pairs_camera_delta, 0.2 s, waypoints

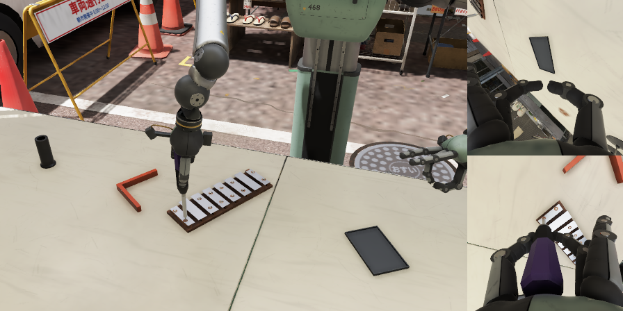R -126 51 1080, -16 81 56, -10 -58 81, 20, tips 0 -21 144, 23 87 142, 0 17 145, -23 78 145. L 496 75 1094, -64 76 12, 76 59 27, 6, tips 0 13 129, 23 -103 129, 0 -11 130, -23 -100 132. Base. Camera 808, 1 -83 -56

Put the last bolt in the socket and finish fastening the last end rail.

R: position x=-1 y=+2 z=+2 grip=-14 thumb thumb_x=+0 thumb_y=+23 thumb_z=-10 index index_x=+0 index_y=+2 index_z=-2 middle middle_x=+0 middle_y=-32 middle_z=-17 | L: position x=+0 y=+0 z=+0 rotation rx=+0.0 ry=+0.0 rz=+0.1 grip=+1 thumb thumb_x=+0 thumb_y=+0 thumb_z=+0 index index_x=+0 index_y=+1 index_z=+0 middle middle_x=+0 middle_y=+0 middle_z=+0 ring ring_x=+0 ring_y=-4 ring_z=-3 | base forward=+0 left=+0 turn_left=+0.0
